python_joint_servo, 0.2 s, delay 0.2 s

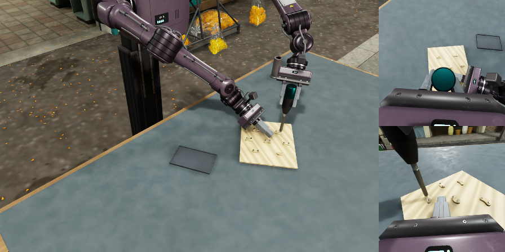R joints 82 -1 -132 71 -16 -52 -37, 643 63 22, 87 14 -47, 15 -99 0, 0. L joints 100 32 -115 71 -38 25 -101, 667 99 160, 26 -51 -82, -89 -45 0, 35. Torso joints 689. Base. Camera 1070 -746 772, -57 52 -64, 68 73 -1
right.servo_j([1.423, -0.023, -2.298, 1.238, -0.276, -0.904, -0.640])
right.gripper.move(0.000)
left.servo_j([1.741, 0.552, -2.009, 1.247, -0.665, 0.428, -1.763])
left.gripper.move(0.035)
torso.move(0.689)
base.move(0.000, 0.000, 0.000)

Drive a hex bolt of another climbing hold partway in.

right.servo_j([1.411, -0.025, -2.297, 1.225, -0.285, -0.884, -0.642])
left.servo_j([1.737, 0.548, -2.011, 1.237, -0.663, 0.433, -1.766])
left.gripper.move(0.000)
